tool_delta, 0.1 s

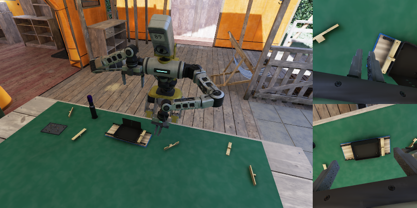R -135 499 903, 1 100 0, 96 -1 -26, 110. L 18 755 725, -24 96 -14, -96 -21 19, 12. Base. Camera 852, 1 59 81, 100 -2 0

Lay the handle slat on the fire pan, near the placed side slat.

L506473501496505535500 B500500500
